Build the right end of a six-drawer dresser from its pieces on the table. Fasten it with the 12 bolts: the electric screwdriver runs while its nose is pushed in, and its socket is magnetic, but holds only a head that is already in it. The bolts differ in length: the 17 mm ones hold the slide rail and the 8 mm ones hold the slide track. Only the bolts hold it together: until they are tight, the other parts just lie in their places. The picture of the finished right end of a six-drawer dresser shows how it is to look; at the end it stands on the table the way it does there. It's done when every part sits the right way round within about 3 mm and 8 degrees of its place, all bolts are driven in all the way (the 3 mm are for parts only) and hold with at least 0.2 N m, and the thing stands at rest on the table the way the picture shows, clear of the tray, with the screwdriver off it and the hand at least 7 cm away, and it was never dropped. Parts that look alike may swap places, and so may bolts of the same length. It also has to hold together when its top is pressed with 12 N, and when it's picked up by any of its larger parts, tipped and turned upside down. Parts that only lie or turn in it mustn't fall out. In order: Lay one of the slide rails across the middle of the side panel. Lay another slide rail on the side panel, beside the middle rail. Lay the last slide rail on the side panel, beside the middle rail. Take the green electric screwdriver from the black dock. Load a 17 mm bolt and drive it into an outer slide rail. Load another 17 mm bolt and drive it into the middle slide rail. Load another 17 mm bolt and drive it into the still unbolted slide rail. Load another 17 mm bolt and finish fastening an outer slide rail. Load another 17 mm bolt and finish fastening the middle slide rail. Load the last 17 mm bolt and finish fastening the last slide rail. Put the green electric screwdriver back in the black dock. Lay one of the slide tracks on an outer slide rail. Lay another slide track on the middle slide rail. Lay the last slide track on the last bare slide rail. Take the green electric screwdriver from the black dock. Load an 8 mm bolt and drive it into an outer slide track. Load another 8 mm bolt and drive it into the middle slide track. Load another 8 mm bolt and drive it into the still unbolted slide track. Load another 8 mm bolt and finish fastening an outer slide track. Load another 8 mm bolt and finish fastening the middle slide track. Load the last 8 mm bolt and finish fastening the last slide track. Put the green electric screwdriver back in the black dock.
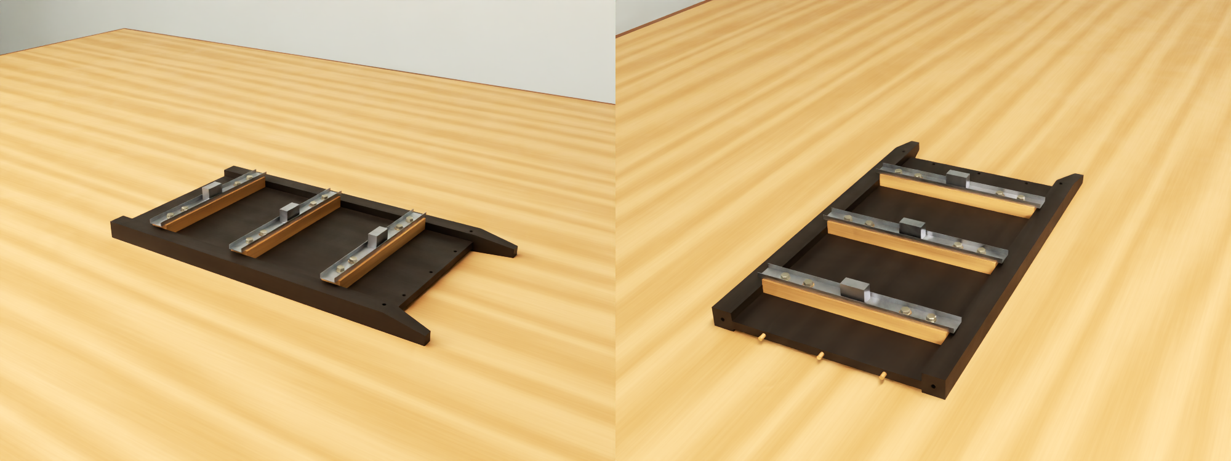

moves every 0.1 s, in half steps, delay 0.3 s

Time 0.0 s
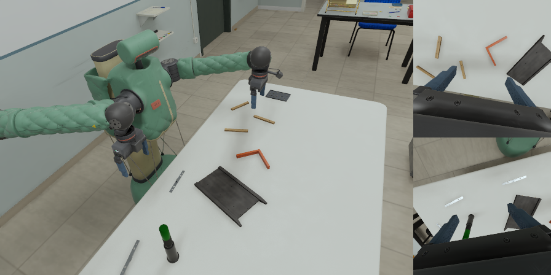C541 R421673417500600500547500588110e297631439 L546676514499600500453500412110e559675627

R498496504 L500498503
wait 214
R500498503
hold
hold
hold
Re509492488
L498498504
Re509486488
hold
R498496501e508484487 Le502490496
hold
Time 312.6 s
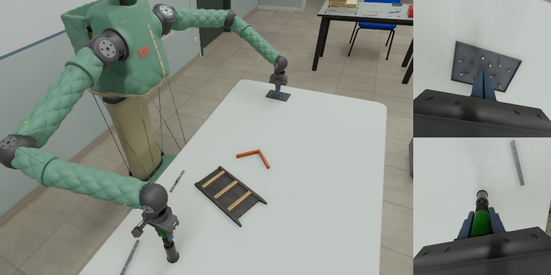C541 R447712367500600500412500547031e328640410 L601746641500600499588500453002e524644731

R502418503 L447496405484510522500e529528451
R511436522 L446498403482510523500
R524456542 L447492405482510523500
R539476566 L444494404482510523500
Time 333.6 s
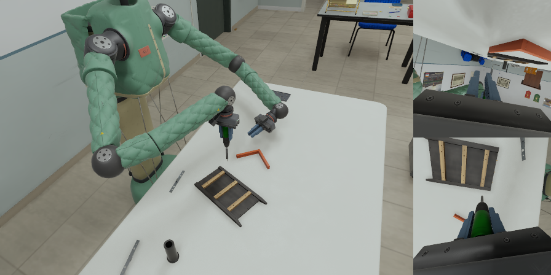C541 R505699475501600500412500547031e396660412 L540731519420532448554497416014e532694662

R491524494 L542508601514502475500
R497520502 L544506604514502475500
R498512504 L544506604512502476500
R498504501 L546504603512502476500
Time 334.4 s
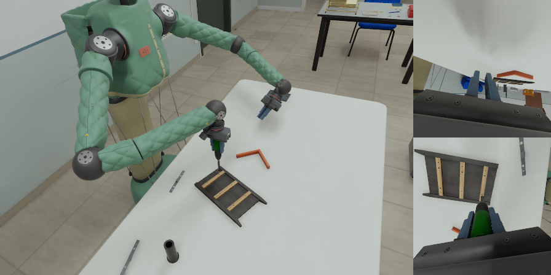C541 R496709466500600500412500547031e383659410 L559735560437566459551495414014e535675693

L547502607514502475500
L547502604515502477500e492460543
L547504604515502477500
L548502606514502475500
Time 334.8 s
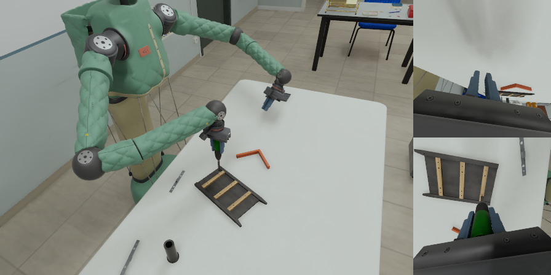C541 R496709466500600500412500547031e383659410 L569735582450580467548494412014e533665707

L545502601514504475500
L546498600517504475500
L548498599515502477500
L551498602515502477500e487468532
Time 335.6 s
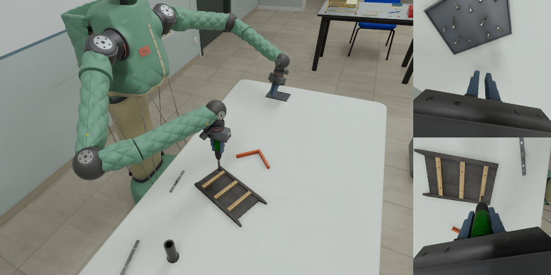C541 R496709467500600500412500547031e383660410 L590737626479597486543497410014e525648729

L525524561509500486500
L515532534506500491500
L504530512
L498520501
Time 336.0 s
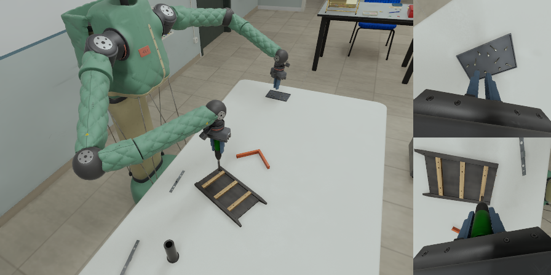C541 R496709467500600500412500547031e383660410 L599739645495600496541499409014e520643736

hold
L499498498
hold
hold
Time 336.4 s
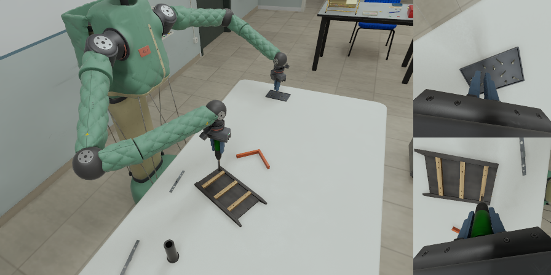C541 R497709467500600500412500547031e383660410 L601745650499600499541499409010e520644736

hold
hold
hold
hold
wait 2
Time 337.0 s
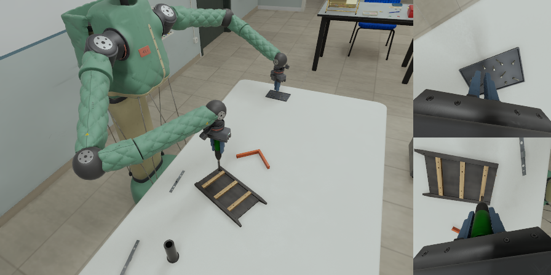C541 R496709467500600500412500547031e383660410 L602745650499600499541499409010e520645736

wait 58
R496500498
R495502496
R494504495
R494504495
R496504498
R499504498
R499506498
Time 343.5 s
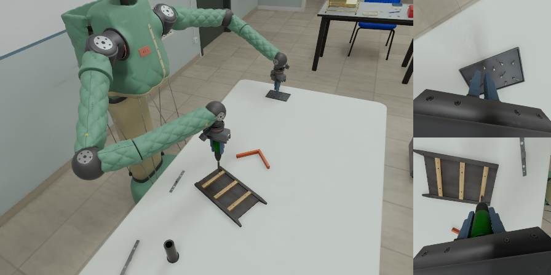C541 R496710466500600500412500547031e382660410 L602745650499600499541499409010e520645736

R497506500
R497506500
R497506500
R497506500
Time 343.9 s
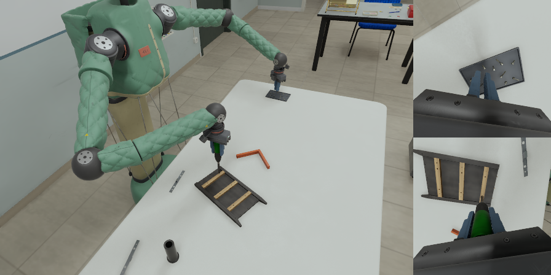C541 R496712466500600500412500547031e382660410 L602746650499600499541499409010e520645736

R497504500
R497496500
hold
hold
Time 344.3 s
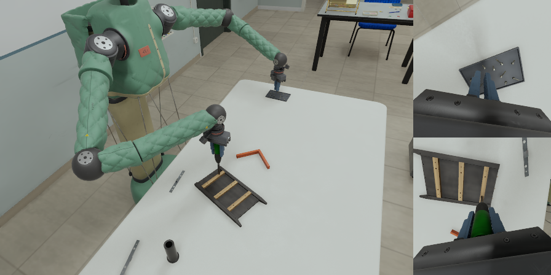C541 R496713466500600500412500547031e382661411 L602745650499600499541499409010e520644736

hold
hold
hold
hold
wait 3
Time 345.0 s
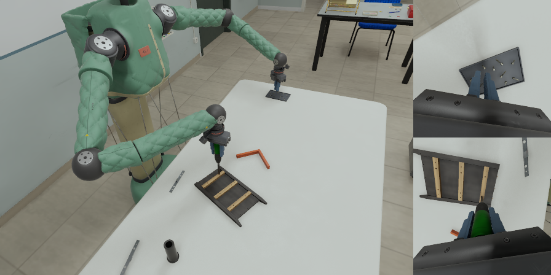C541 R496713466500600500412500547031e382661411 L602745650499600499541499409010e520645736

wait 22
R496498498
hold
hold
R497500500
hold
hold
hold
hold
hold
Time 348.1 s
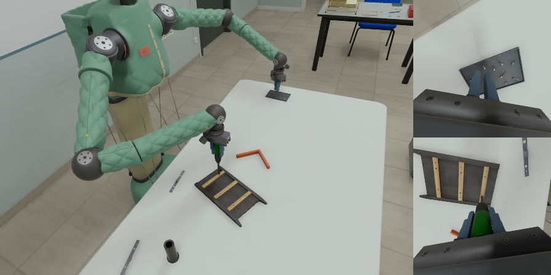C541 R496713466500600500412500547031e382661411 L602746650499600499541499409010e520645736

Re510516507
hold
hold
hold
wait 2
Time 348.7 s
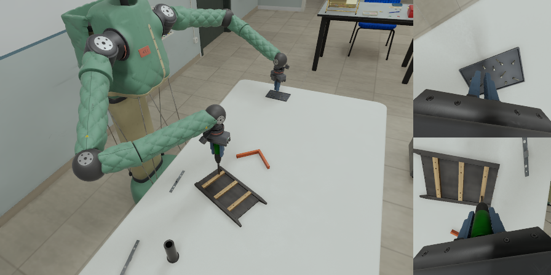C541 R496713466500600500412500547031e382663411 L602746650499600499541499409010e520645736

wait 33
R497502500
R497504500
hold
R499504498
hold
hold
hold
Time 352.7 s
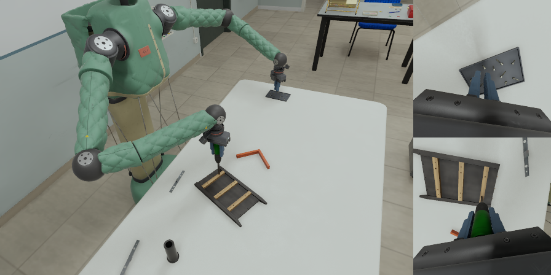C541 R496714466500600500412500547031e381663411 L602745650499600499541499409010e520645736

hold
hold
R497502500
R497504500e507520510
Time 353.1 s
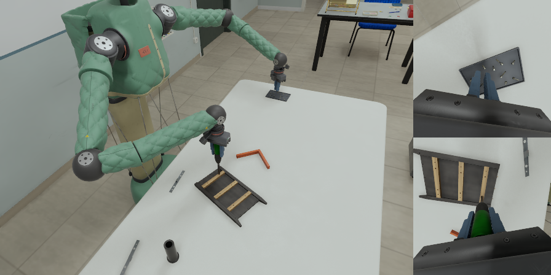C541 R496714466500600500412500547031e382663411 L602745650499600499541499409010e520645736

hold
hold
R497504500 L494502499
L489510498
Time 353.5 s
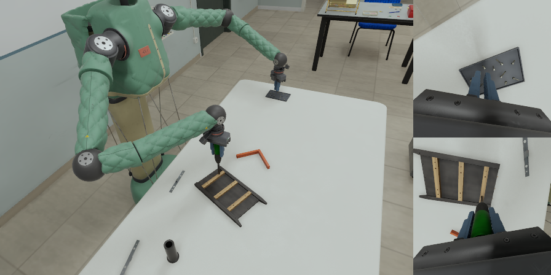C541 R496714466500600500412500547031e381664411 L602745650499600499541499409010e520645736

R497504500 L486514498502500499500
R497504500 L487516500
R497506500 L492512499
L494510499
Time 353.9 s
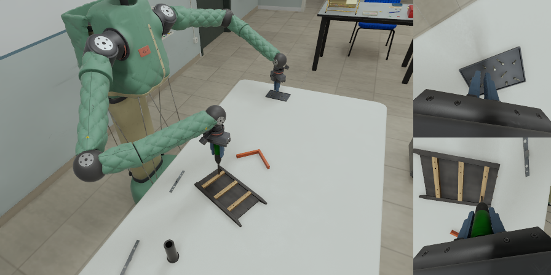C541 R496714466500600500412500547031e381665412 L601747649499600499541499409010e520645736

L497508500
L497506500
L499502498
R497506500
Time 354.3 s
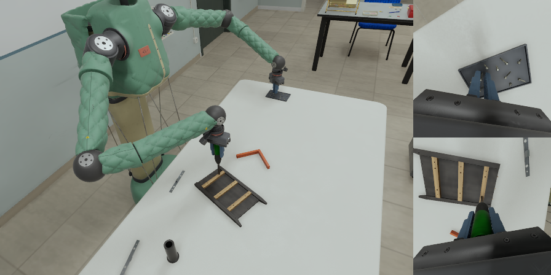C541 R496715466500600500412500547031e381665412 L599750649499600500541500409010e520646735

hold
hold
hold
L497498500e492536493
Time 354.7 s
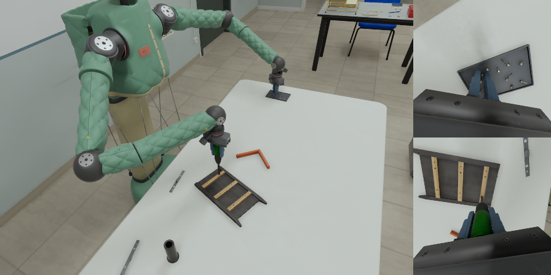C541 R496715466500600500412500547031e381665412 L599752649499600500541500409010e520647735

hold
R497506500
hold
hold
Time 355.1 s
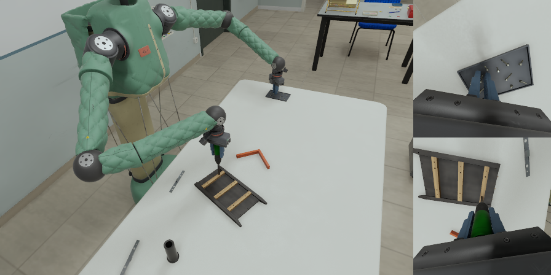C541 R496715466500600500412500547031e381665412 L600751649500600499541500409010e519649735

hold
hold
hold
R498506501
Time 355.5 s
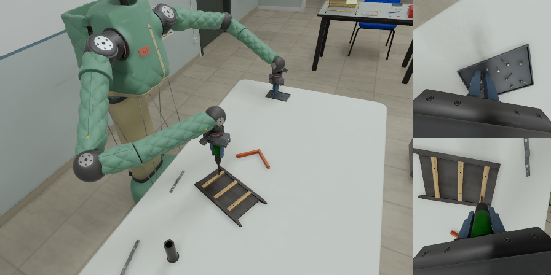C541 R496715466500600500412500547031e381665412 L599752649499600499541500409010e518650735

hold
hold
R497504500
hold
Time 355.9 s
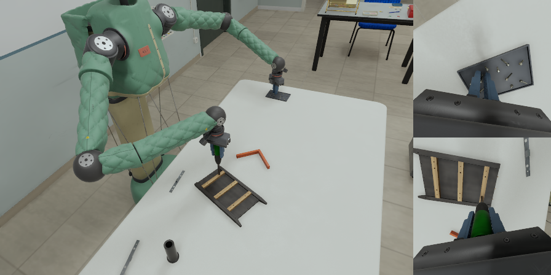C541 R496715466500600500412500547031e381665412 L599752649499600499541500409010e518650735

R497506500
hold
hold
hold
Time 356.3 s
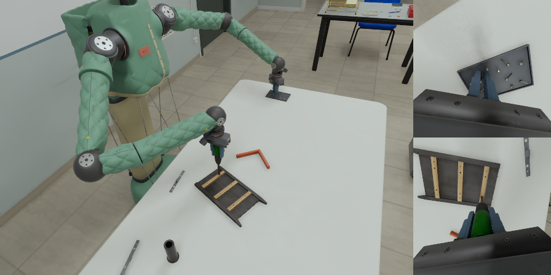C541 R496715466500600500412500547031e381665412 L599752649499600499541500409010e518650735

hold
hold
hold
R497506500
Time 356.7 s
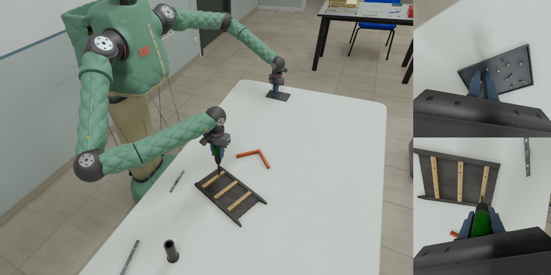C541 R496716466500600500412500547031e381665412 L599752649499600499541500409010e518650735

hold
hold
hold
hold
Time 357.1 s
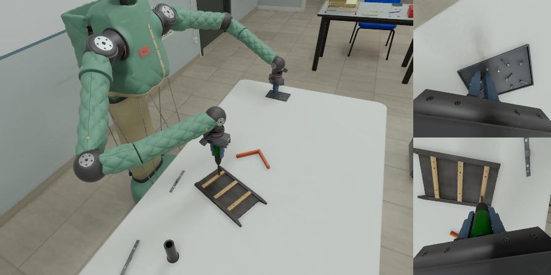C541 R496716466500600500412500547031e381665412 L599752649499600499541500409010e518650735

hold
R497506500
hold
hold
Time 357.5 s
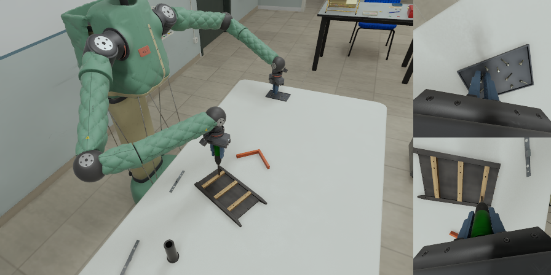C541 R496716466500600500412500547031e381665412 L599752649499600499541500409010e518650735

hold
hold
hold
hold
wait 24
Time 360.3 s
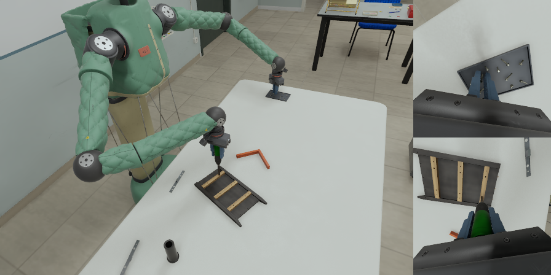C541 R496716466500600500412500547031e381665412 L599752649499600499541500409010e518650735

hold
hold
hold
hold
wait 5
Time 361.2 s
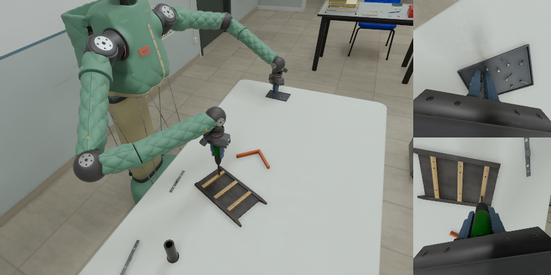C541 R496716466500600500412500547031e381665412 L599752649499600499541500409010e518650735

hold
hold
hold
hold
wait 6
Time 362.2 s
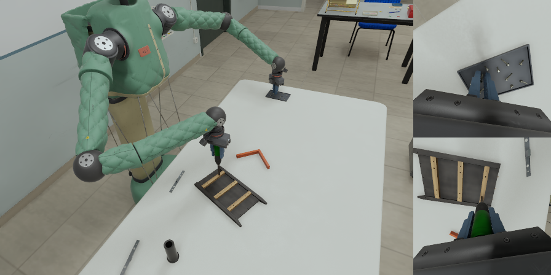C541 R496716466500600500412500547031e381665412 L599752649499600499541500409010e518650735

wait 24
L497498500500500500491
hold
hold
hold
R498502501 L498492497
R498494501 L498480497
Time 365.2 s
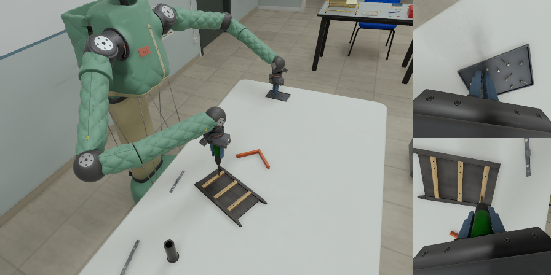C541 R496716466500600500412500547031e381665412 L599752649499600500541500409002e518650735

R494490499502500499500 L496462498
R488492494505500494500 L496448498
R482496489510500487500 L488446484498500504500
R475496483514500482500 L478458457493500510500
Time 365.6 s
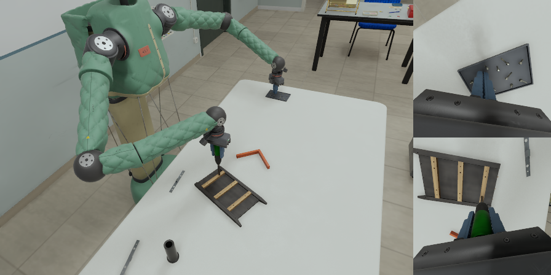C541 R496715466500600500412500547031e382665412 L599750649499600499541500409002e518650736

R475498479517500480500 L463476430489498516500
R475500476517500480500 L453488413487498520500
R477502475517500480500 L449494408487498522500
R476504478515500479500 L447494405488498524500e529536451
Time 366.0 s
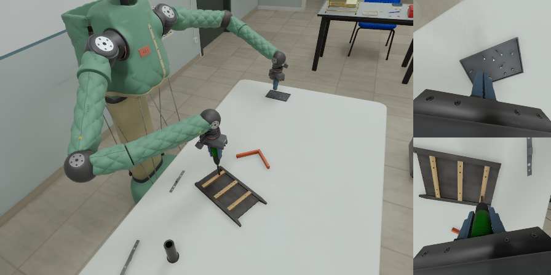C541 R493715464509599507412504547031e372663411 L597741645496600497541499409002e518647737

R479504481511502484500 L446492403487498522500
R486502488506502491500 L448490399487496522500
R492494493502500496500 L447494395485496523500
R496482498 L450494395485498523500
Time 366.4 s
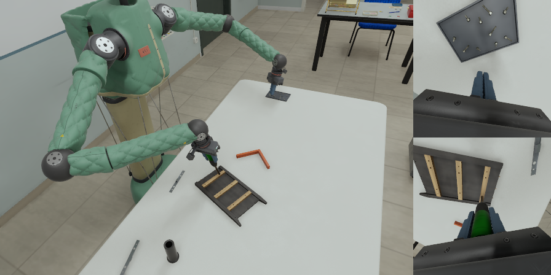C541 R489716460523595520413511548031e355658410 L587740626481597488543497410002e522653730

R498464501 L449494394485498523500
R501448504 L450494395488498524500e526546431
R511442512497500502500 L451492400487498522500
R528442524495500506500 L451492400487498522500
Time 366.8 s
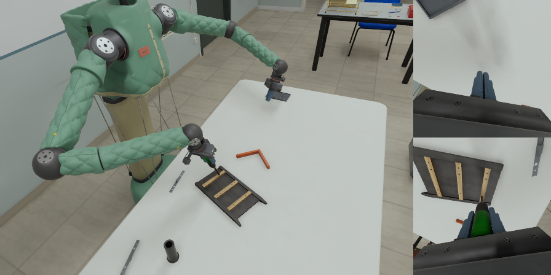C541 R487716458527593523414513548031e351656409 L577738605466592478545496411002e526661720

R545450541493500510500 L451492404487498522500
R560456550490500513500 L452490401488498524500
R566460558488500514500 L454488400487498522500
R566458566488500514500e645524517 L452492398485498523500e509548421
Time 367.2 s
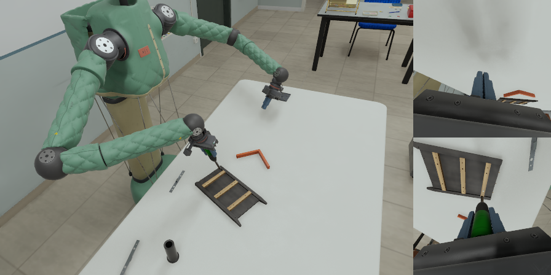C541 R490705460525594521413512548031e356655409 L567737583452582470547495412002e530670708

R564454570488500514500 L448492399485498523500
R562452566487500512500 L450488402488498524500
R563454565487500512500 L449486401488498524500
R562458564488500514500 L449486401487496522500
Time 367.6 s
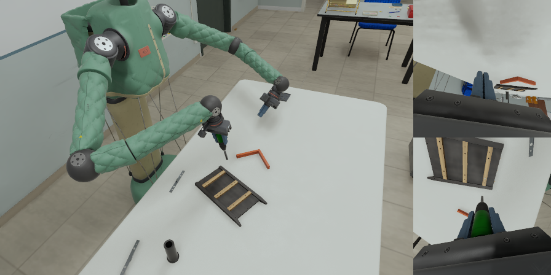C541 R503697471515598514412507547031e381661411 L557736562439569462549495413002e532680694

R556466558490500513500e623486536 L450490402487496522500
R546476548490500510500e599466526 L453492403488498524500e492544409
R531488532495500506500e568460514 L453492403488500524500
R514500515e535470504 L451490400487498522500
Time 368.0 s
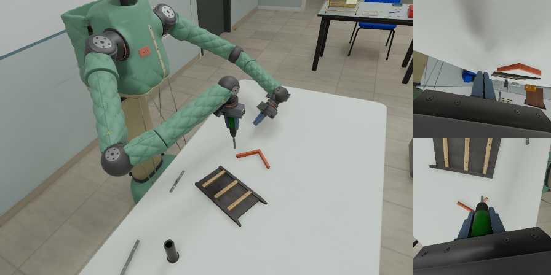C541 R516689484506600505412503547031e409662417 L547734541429555455551496414002e531690679

R501506504500500500500 L446490400487498522500
Re506496501 L445490402488498524500
R497496500 L445488402488498524500
L450490405488498524500
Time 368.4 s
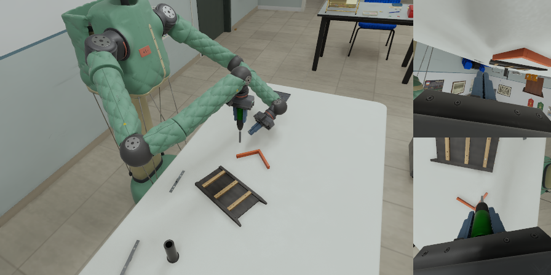C541 R524687492500600500412500547031e423655419 L538733520421537451552497415002e529699663

L457492415488498521500
R500496503 L467494432490500517500e478518419
L481494457494500509500
L493494483498498504500
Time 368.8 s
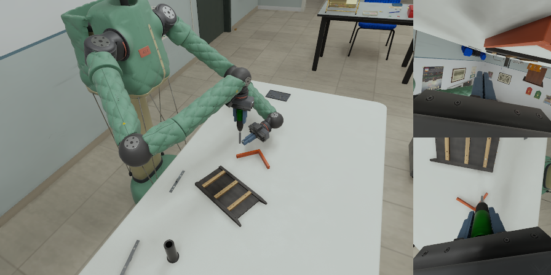C541 R524688491500600500412500547031e423654419 L527731500417519448553499415002e523708645

hold
hold
hold
hold
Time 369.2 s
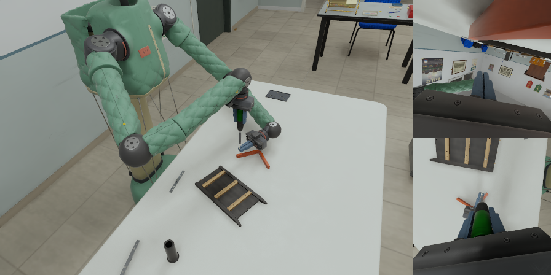C541 R524688491500600500412500547031e423654419 L522731489416509447554500416002e519710635

hold
hold
hold
hold
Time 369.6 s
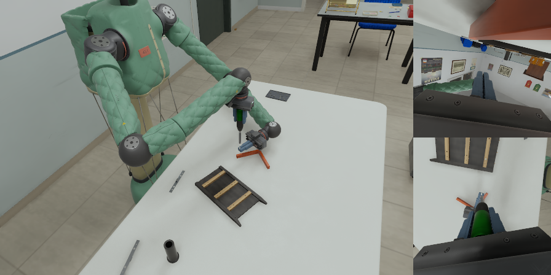C541 R524688491500600500412500547031e423654419 L522730490416509446554500416002e519710635

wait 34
R498500501
R497508500
R496514498
R498516497
R499512498
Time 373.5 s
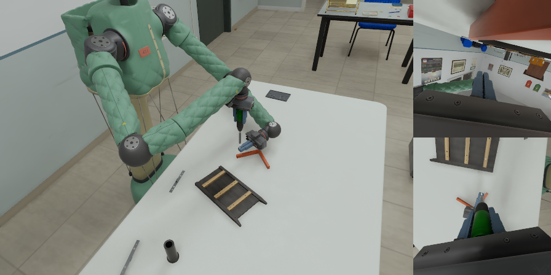C541 R524688491500600500412500547031e423654419 L522731490416509446554500416002e519710635

R498508501
R498506501
R498506501
R498504504
